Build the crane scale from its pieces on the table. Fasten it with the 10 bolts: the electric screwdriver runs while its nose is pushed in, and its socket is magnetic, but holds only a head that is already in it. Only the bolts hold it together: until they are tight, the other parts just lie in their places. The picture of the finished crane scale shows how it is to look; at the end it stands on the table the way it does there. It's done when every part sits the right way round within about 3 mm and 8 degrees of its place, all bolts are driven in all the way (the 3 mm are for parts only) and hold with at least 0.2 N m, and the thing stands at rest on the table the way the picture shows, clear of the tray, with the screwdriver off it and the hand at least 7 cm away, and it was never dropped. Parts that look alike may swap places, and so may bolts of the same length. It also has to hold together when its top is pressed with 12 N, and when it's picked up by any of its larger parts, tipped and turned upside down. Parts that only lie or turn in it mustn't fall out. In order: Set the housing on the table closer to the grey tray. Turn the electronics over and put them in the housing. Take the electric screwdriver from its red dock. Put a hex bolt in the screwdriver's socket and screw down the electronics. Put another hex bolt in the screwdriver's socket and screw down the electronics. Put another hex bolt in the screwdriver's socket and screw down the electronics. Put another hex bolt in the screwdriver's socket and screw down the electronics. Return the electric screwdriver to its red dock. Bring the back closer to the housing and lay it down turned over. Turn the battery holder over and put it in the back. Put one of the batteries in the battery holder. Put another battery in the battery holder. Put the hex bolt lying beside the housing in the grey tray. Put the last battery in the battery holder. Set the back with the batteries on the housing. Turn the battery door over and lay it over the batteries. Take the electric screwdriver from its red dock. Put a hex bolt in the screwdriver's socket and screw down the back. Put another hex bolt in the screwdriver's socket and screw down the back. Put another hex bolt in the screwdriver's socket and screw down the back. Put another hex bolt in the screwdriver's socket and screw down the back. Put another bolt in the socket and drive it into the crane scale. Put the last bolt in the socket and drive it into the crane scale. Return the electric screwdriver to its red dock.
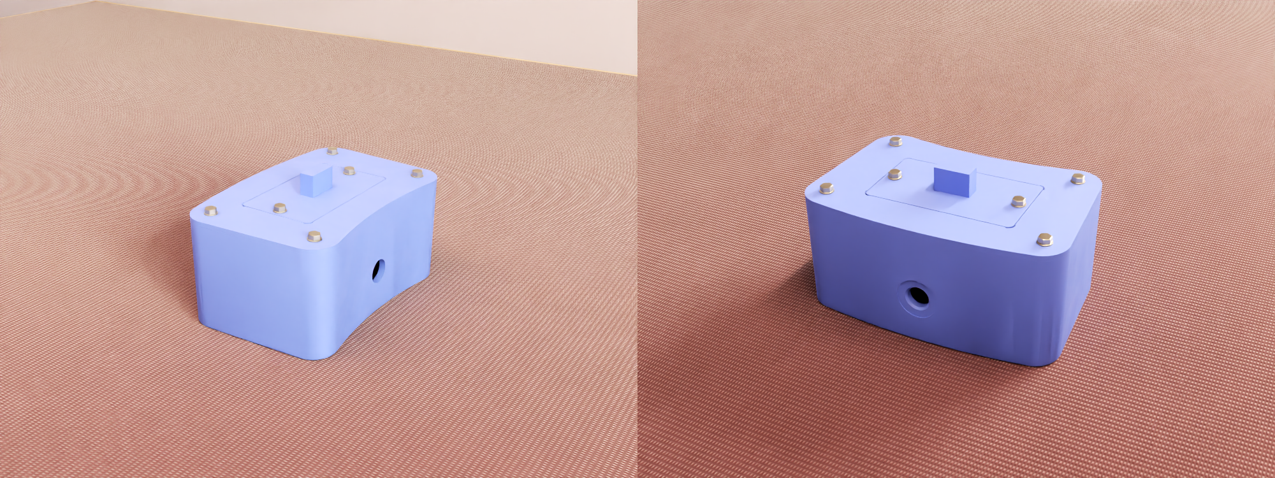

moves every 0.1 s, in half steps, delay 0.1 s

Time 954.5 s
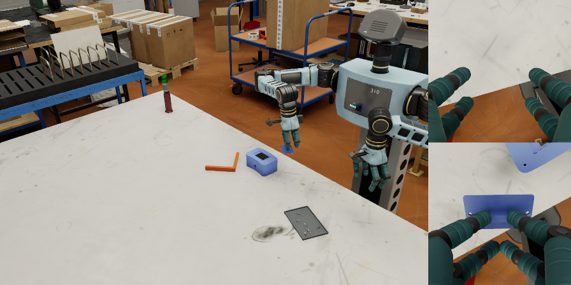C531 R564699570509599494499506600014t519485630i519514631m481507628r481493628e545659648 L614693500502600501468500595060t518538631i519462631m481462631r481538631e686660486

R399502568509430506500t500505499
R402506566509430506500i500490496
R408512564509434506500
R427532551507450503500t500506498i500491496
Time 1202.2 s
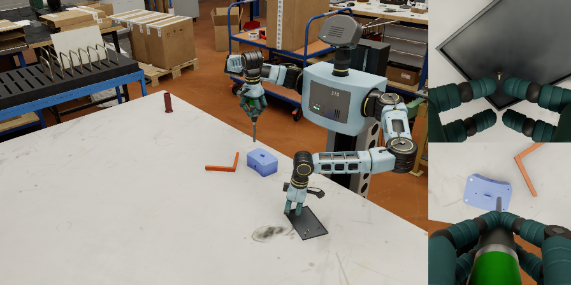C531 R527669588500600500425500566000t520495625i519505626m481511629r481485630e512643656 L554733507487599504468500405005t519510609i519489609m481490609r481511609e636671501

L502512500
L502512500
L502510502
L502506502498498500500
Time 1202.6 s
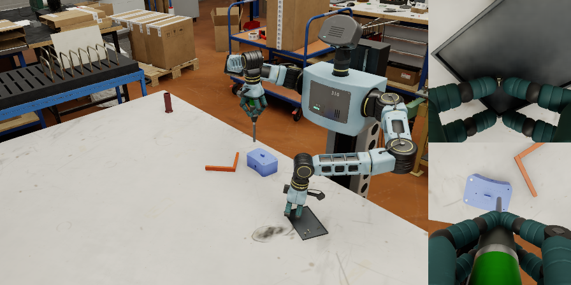C531 R527669588500600500425500566000t520495625i519505626m481511629r481485630e512643656 L554735507487599504468500405005t519510609i519489609m481490609r481511609e636672501

hold
hold
Lt500501501
hold
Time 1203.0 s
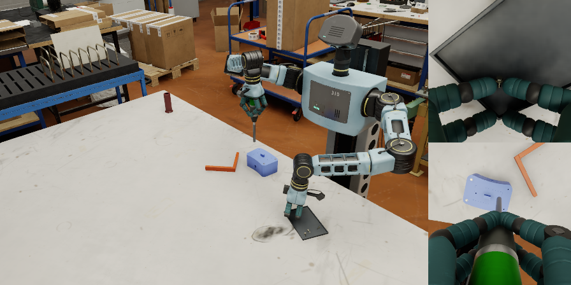C531 R527669588500600500425500566000t520495625i519505626m481511629r481485630e512643656 L554735507488599503469499405004t519510609i519490608m481490609r481511609e636672501

hold
Li500500501
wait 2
Li500499502
Lt500496501i500504501m500505500r500495500
L502504502
Lt500495500i500504500m500505500
Lt500499500i500501500m500501500r500499500
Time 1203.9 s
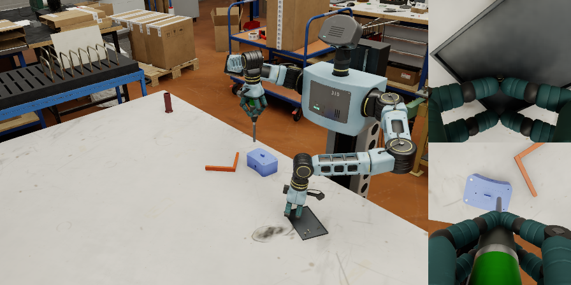C531 R527669588500600500425500566000t520495625i519505626m481511629r481485630e512643656 L554735507488599503469499405000t519507609i519492609m481492609r481508609e636672501

Lt500498499i500503499m500503498r500497498
Li500503498
hold
L502504500m500503498r500497498
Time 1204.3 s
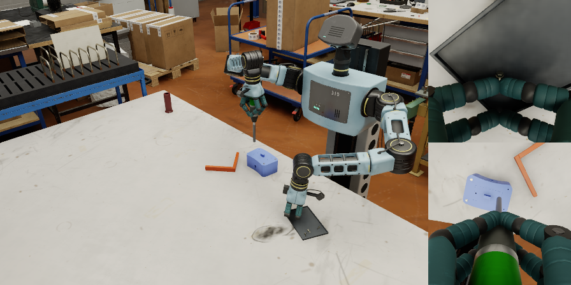C531 R527669588500600500425500566000t520495625i519505626m481511629r481485630e512643656 L554735507488599503469499405000t519506608i519494608m481494609r481507609e636672501

hold
Li500503499m500504498r500496498
hold
Lt500499500
Lm500504497r500496497
Lt500498499i500504498m500505496r500495496
Lr500494496
Lt500497499i500505497m500506496r500494496
Lt500497498i500506496m500507495r500493495
hold
Lt500496497i500507495m500508494r500492494
L502496502
L502484502i500508494m500509493
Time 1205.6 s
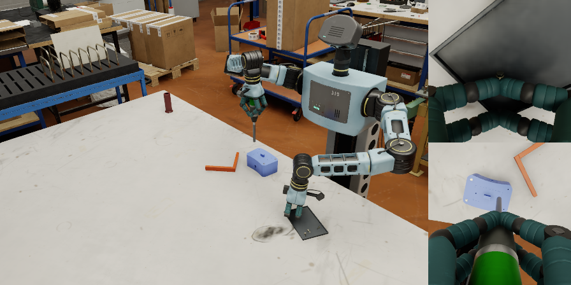C531 R527669588500600500425500566000t520495625i519505626m481511629r481485630e512643656 L554735507488599503469499405000t519505608i519495608m481495608r481506608e636672501

L504472503
L504464503i500508495
L504468503
hold
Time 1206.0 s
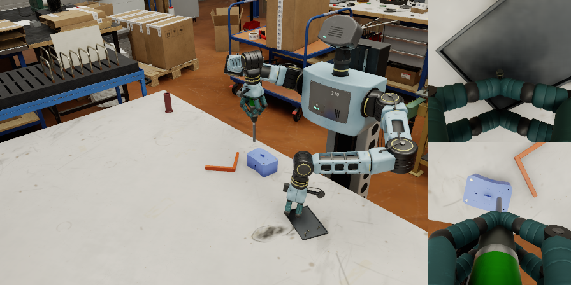C531 R527669587500600500425500566000t520495625i519505626m481511629r481485630e512643656 L554732507488599503469499405000t519505608i519495608m481495608r481506608e636671501

hold
hold
hold
hold
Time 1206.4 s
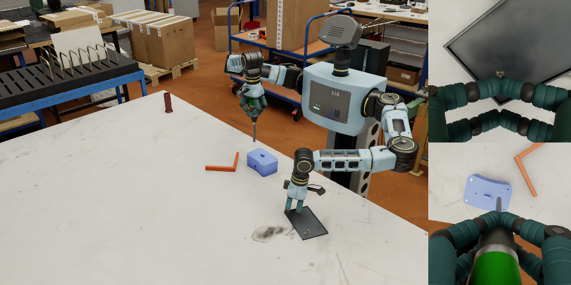C531 R527669588500600500425500566000t520495625i519505626m481511629r481485630e512643656 L554730507488599503469499405000t519505608i519495608m481495608r481506608e637670501

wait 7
Li500507494
hold
hold
hold
hold
hold
hold
L502498502500502500500
L499498506498516498500
L494498509497534495500
L491498515495552493500
L488498518496564491500
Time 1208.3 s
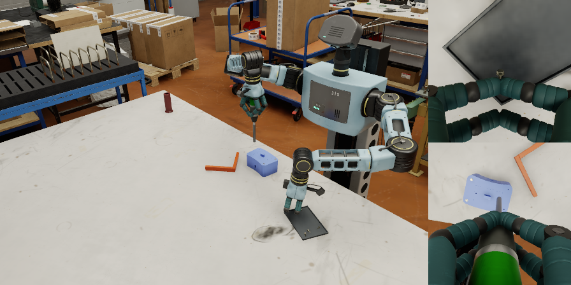C531 R527669588500600500425500566000t520495625i519505626m481511629r481485630e512643656 L554730508489599504462499407000t519505608i519495608m481495608r481506608e635670501

L488502520496564491500
L488506518495560493500
L493516515495544495500
L496524509
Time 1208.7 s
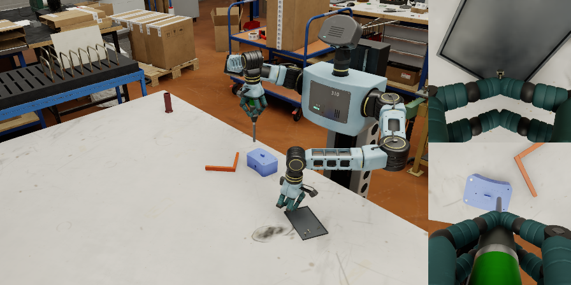C531 R527669588500600500425500566000t520495625i519505626m481511629r481485630e512643656 L552730511495600504433500426000t519505608i519495608m481495608r481506608e630670503

L501526504
L502522502
hold
hold
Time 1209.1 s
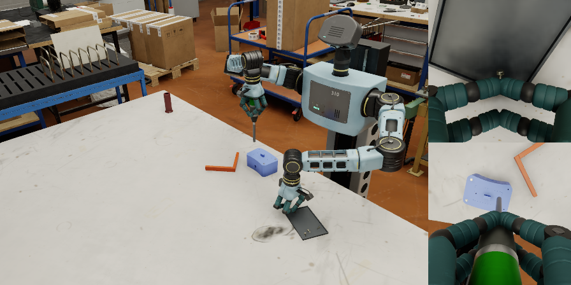C531 R527669588500600500425500566000t520495625i519505626m481511629r481485630e512643656 L551734511497600503425500433000t519505608i519495608m481495608r481506608e628671504

hold
L502500500
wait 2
Li500508494
Lt500497499i500504497m500505497r500495497
Lt500499500i500501500m500501500r500499500
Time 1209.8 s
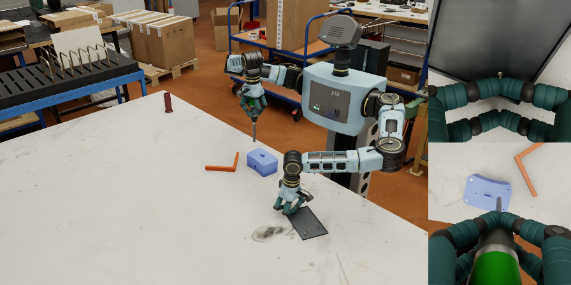C531 R527669588500600500425500566000t520495625i519505626m481511629r481485630e512643656 L551735511497600503425500433000t519505608i519495608m481495608r481506608e628672504

Lt500502500i500498500m500498500r500502500
Lt500505499i500496499m500496499r500504499
Lt500504500i500496500r500503499
Li500496501m500497500
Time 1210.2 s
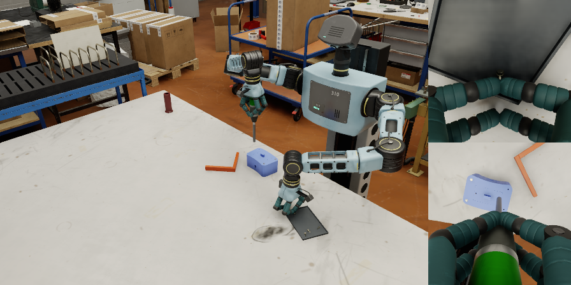C531 R527669588500600500425500566000t520495625i519505626m481511629r481485630e512643656 L551735511497600503426500433000t519507608i519494608m481493609r481508609e628672504

Lt500501501
Lt500501501r500501501
L502496502
L502490502
L502484500
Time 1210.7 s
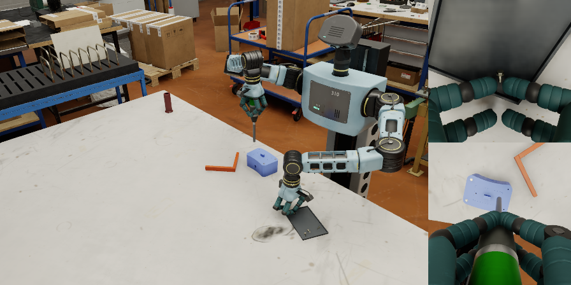C531 R527669588500600500425500566000t520495625i519505626m481511629r481485630e512643656 L551735512497600503426500433004t519510609i519490609m481490609r481510609e628672504

L502478498
L503480496
L502486498
hold
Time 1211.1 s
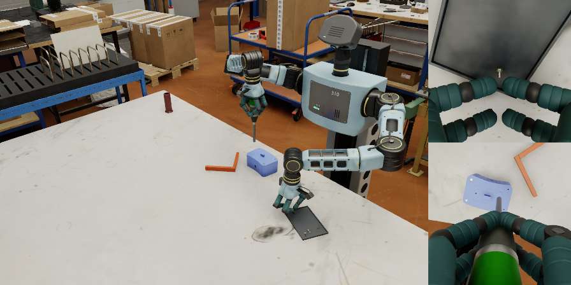C531 R527669588500600500425500566000t520495625i519505626m481511629r481485630e512643656 L551732511497600503426500433004t519510609i519490609m481490609r481510609e629671503

hold
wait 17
L504502501500504500500
L506508501500506500500
L508512502500508500500
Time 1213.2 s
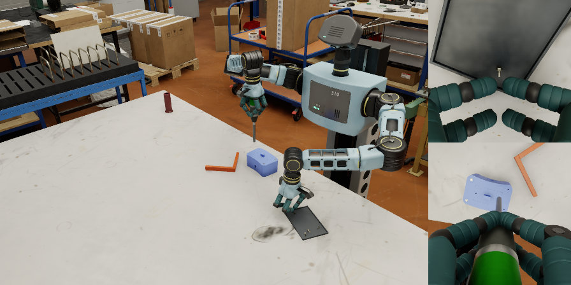C531 R527669588500600500425500566000t520495625i519505626m481511629r481485630e512643656 L551732511497600503425500434004t519510609i519490609m481490609r481510609e629670503

L506512501500508500500
L504512501
L502510500
L502510500
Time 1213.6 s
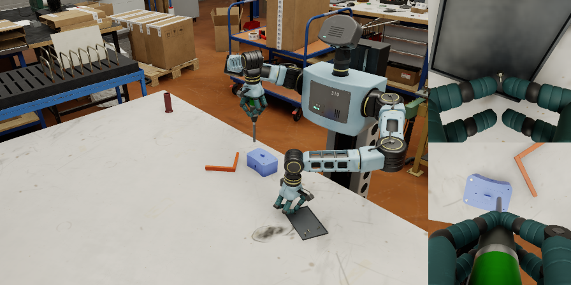C531 R527669588500600500425500566000t520495625i519505626m481511629r481485630e512643656 L552734511497600503423500437004t519510609i519490609m481490609r481510609e629671503

L502510500
hold
hold
Lt500501500i500499500
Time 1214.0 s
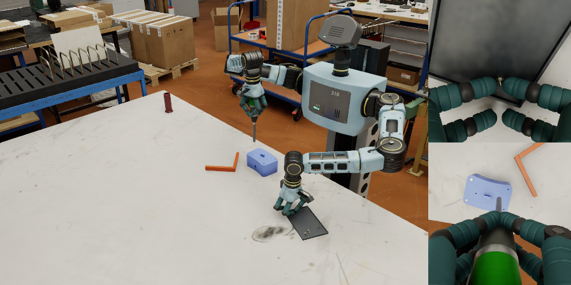C531 R527669588500600500425500566000t520495625i519505626m481511629r481485630e512643656 L552736511497600503422500437003t519510609i519490609m481490609r481510609e629672503

hold
hold
Lt500501501i500499501
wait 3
Li500498502
Lt500499501i500501501m500502500r500497499
Lt500496501i500504501m500505500r500495500
Lr500495500
Lt500495500i500505500m500505500r500496500
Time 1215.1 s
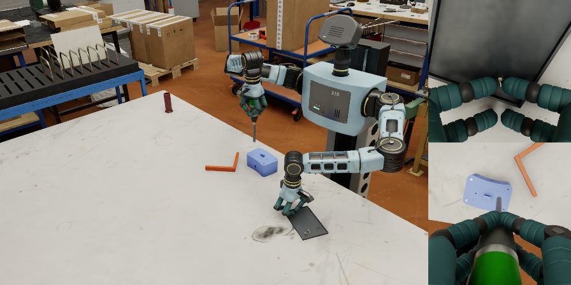C531 R527669588500600500425500566000t520495625i519505626m481511629r481485630e512643656 L552736511497600503422500437002t519509609i519491609m481491609r481508609e629672503

Lt500499500i500502499m500502499r500498499
Lt500498499i500503498m500504497r500496497
hold
Lm500504497r500495497
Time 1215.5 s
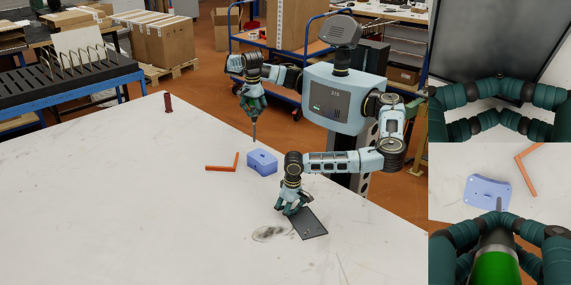C531 R527669588500600500425500566000t520495625i519505626m481511629r481485630e512643656 L552736511497600503422500437000t519505609i519495608m481494609r481506610e629672503

hold
hold
Lt500498499i500503499m500505497r500495497
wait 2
Li500504498
Li500504497m500506496r500494496
Lt500497498i500505497r500493495
Lm500507495
Lt500496497i500506496r500492494
Li500507495m500508494
Lm500509494
L502492502t500495496i500508494m500509493r500491493
L504480503
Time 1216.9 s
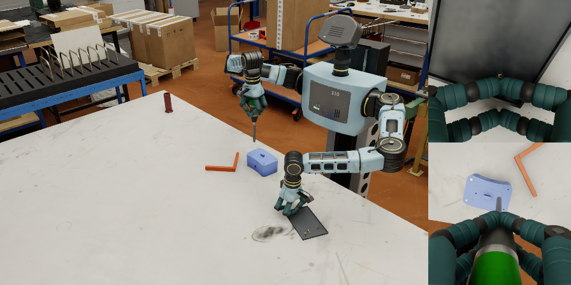C531 R527669588500600500425500566000t520495625i519505626m481511629r481485630e512643656 L552736511497600503422500437000t519505608i519495608m481494609r481505609e629672503

L504470503m500509493
L504464503
L502472502
L502482502
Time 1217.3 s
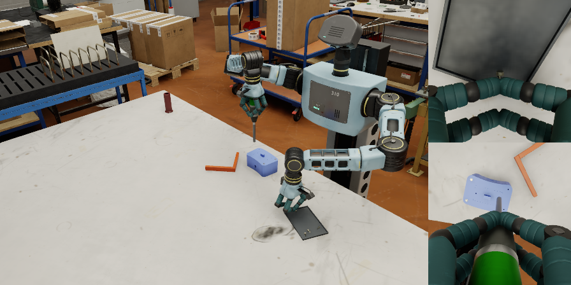C531 R527669588500600500425500566000t520495625i519505626m481511629r481485630e512643656 L552731511497600503422500437000t519505608i519495608m481494609r481505609e630670503

hold
L502496500
hold
hold
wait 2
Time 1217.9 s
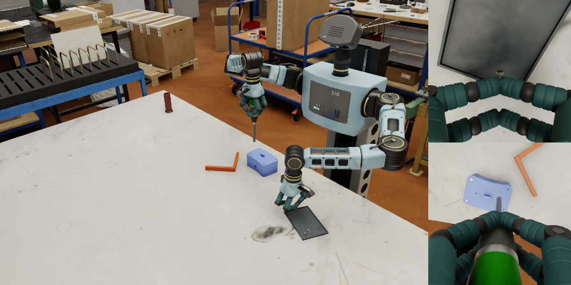C531 R527669588500600500425500566000t520495625i519505626m481511629r481485630e512643656 L552730511497600503422500437000t519505608i519495608m481494609r481505609e630670503

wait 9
L502498502500502500500
L501492504500512502500
L499486506499528504500
L500484508497552506500
L500486510495574507500
